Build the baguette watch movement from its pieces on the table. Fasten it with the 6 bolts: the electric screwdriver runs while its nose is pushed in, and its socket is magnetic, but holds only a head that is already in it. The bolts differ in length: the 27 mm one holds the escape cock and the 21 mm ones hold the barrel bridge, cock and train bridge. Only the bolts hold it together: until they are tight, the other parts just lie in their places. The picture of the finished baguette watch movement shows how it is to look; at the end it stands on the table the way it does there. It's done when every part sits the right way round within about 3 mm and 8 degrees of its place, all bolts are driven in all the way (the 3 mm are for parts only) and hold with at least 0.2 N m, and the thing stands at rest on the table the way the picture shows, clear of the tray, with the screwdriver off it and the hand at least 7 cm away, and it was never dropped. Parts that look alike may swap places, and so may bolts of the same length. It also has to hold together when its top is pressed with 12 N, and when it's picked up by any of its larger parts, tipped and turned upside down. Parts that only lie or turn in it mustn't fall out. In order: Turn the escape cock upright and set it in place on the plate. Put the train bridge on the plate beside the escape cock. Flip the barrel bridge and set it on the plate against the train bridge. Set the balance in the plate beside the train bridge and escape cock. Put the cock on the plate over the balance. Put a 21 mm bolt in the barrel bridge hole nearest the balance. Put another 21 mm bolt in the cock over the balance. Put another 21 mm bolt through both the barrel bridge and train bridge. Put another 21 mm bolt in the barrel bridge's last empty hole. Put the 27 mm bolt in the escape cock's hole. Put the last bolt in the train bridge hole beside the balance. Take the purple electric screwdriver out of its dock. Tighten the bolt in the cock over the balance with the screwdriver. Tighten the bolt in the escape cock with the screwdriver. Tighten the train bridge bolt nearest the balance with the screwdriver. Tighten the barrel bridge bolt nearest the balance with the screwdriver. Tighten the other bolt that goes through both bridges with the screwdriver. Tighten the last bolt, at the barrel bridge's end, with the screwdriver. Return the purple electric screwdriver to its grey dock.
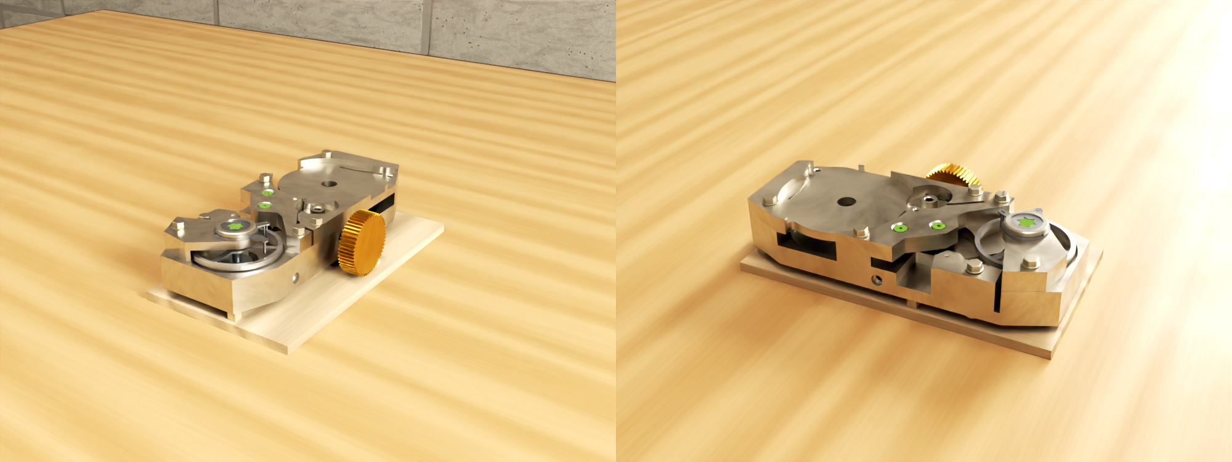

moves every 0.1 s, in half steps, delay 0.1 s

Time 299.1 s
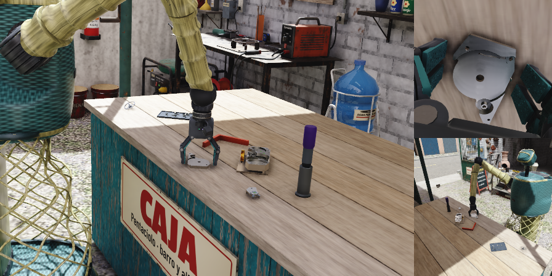C517 R500653686499600499400499501094e463494632

hold
hold
hold
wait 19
R500498500500500500469
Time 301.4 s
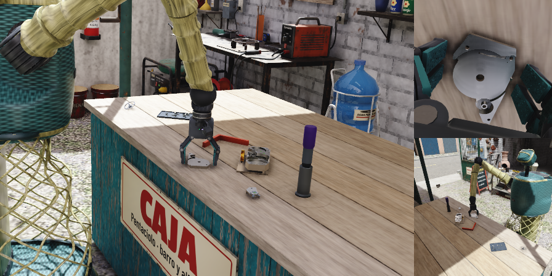C517 R500653686500600499400500501094e463494632

hold
hold
hold
hold
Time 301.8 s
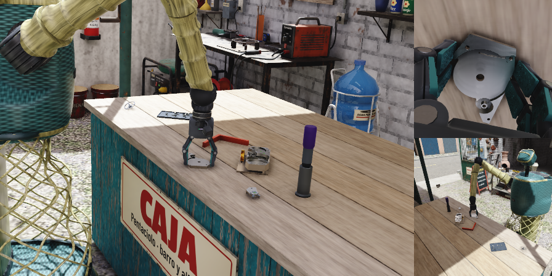C517 R500652686500600499400500501076e463494632

hold
hold
hold
hold
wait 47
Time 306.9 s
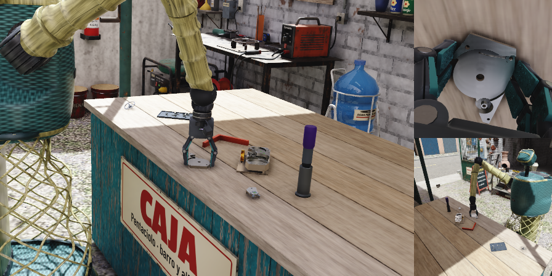C517 R500652686499600499400499501076e463494632

hold
hold
hold
hold
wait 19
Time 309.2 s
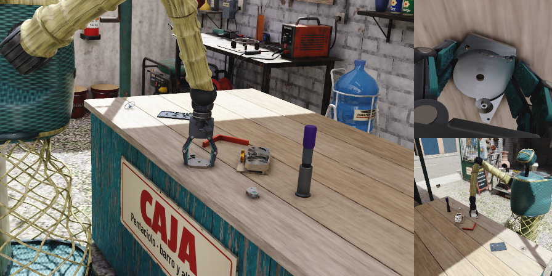C517 R500652686499600499400499501076e463494632

hold
hold
hold
hold
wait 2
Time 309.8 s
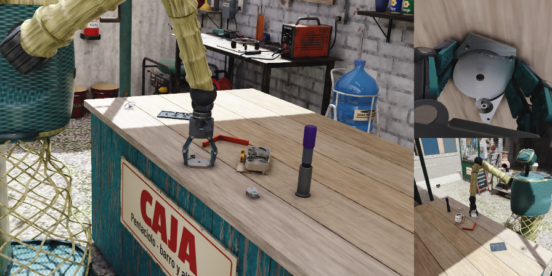C517 R500652686499600499400499501076e463494632

hold
hold
hold
hold
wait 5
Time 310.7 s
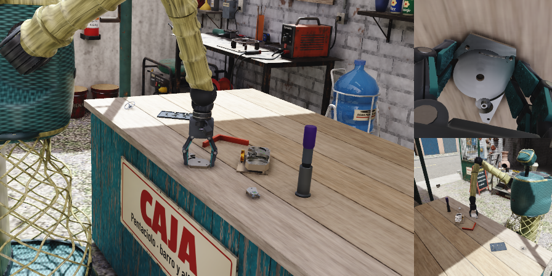C517 R500652686499600499400499501076e463494632

hold
hold
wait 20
R500500502500500500514
R500500502500500500510
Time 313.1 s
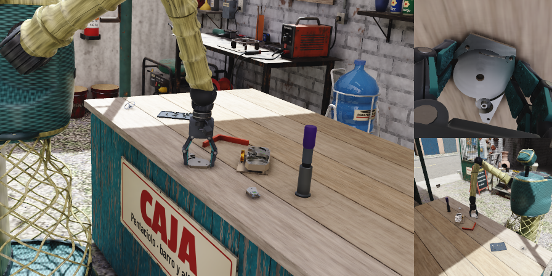C517 R500652686499600499400499501076e463494632

hold
R498500500
R498500500500502498500
R500500500502504498500
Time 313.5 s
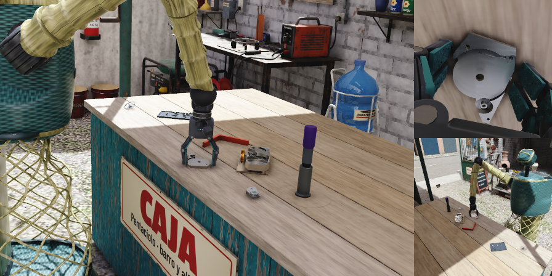C517 R500652686499600500400499501086e463494632

R502500502502504500500
R500502500
hold
hold
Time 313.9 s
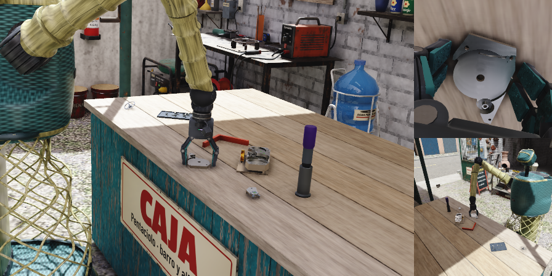C517 R500653686500600500400500503086e463494632

R500498502
hold
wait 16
R500500500500500500477
hold
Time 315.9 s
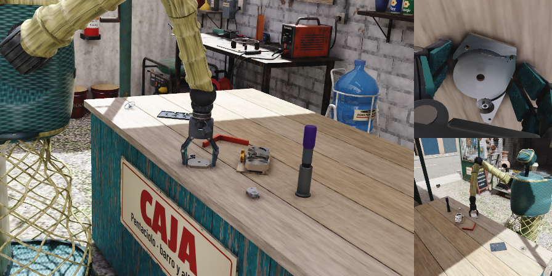C517 R500653686500600500400500503086e463494632

hold
hold
hold
hold
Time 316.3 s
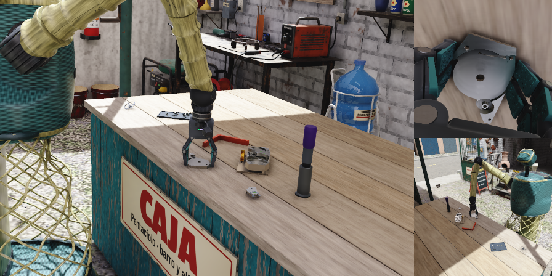C517 R500653686500600500400500503077e463494632

hold
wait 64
R500496500
R500482500
R504462500
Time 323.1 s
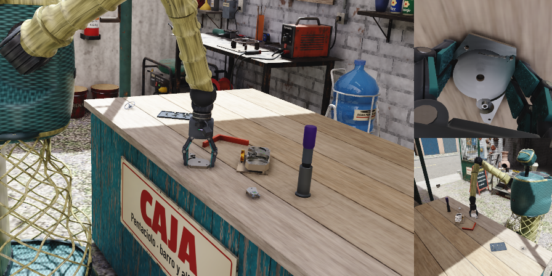C517 R500652686500600500400500503077e463494632

R518438500e469480467
R540428499500504500500
R570442495500506500500
R592462494500506500500e506522480
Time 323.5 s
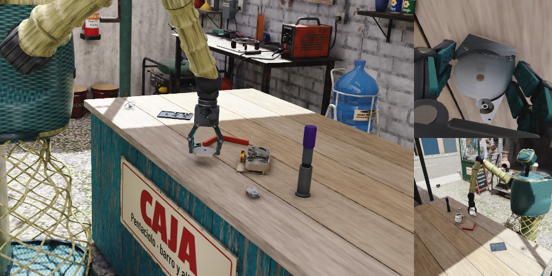C517 R506640685500600500400500505077e457490627

R604478492500508500500
R606484492500508500500
R602484492498508498500e528534509
R600484494498506498500
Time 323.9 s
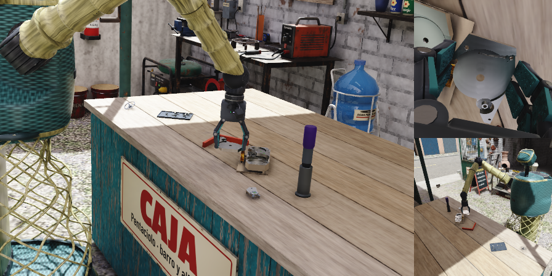C517 R528635684499600500401499510077e461496625

R596494494500506498500
R586506494500506498500
R554520497500504498500
R522526500
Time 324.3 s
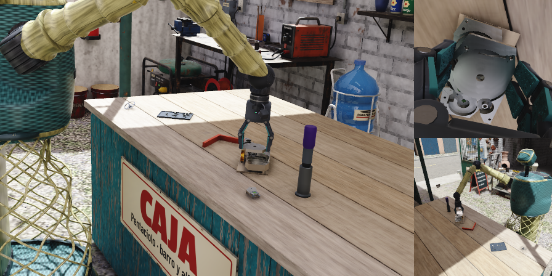C517 R548636682499600500401499515077e467505628

R504516500
hold
hold
hold
hold
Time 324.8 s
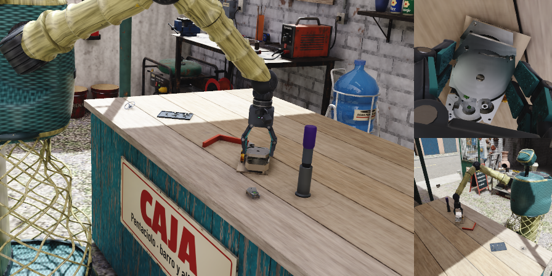C517 R549639682500600500401500515077e470507630

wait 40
R500498498498500500500
R498500494496502500500
R498502492
R498500492498500500500
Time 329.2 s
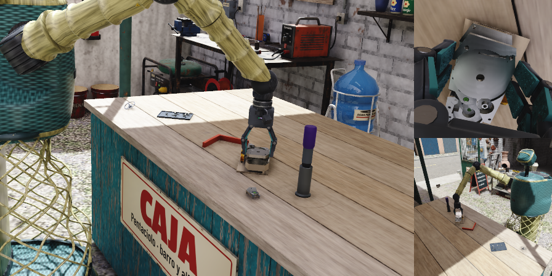C517 R549640681500600498401500516077e470507630

R498500490
R496502490e498504488
R496502494
R498504498
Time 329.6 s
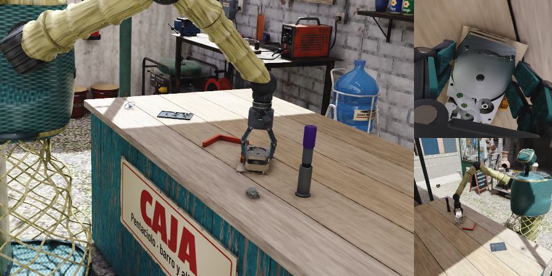C517 R548641679500600497401500516077e470508629

R500504502
R500504502
R500504502
R500504500
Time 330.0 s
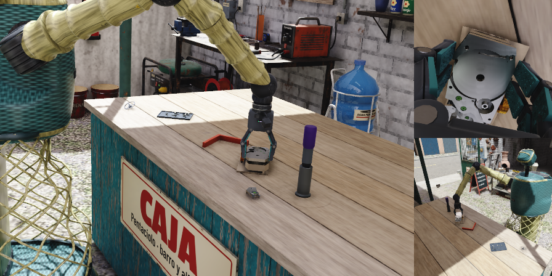C517 R548642679500600497401500516077e470508629

R500502502
R500500502
hold
R498500500
R500500500
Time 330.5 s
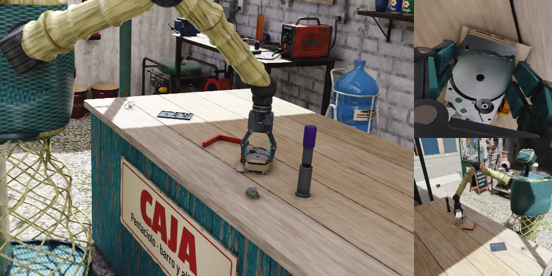C517 R549643679500600498401500516077e471509630

hold
R502500500
R502500502
hold
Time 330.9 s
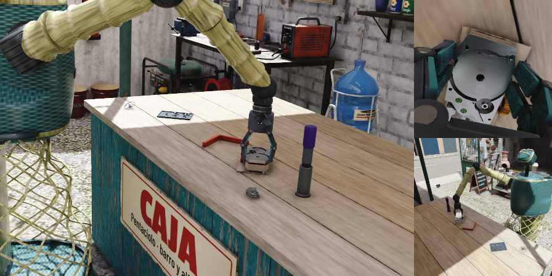C517 R549643679499600498401500516077e471510629

R500496504
R498496502
hold
R498498500
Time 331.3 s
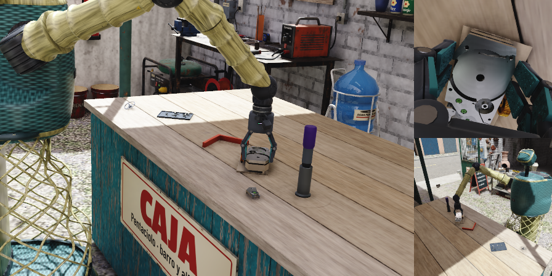C517 R549644679500600497401500516077e471509630

R498498498
R500498498502500500500
hold
R502498502
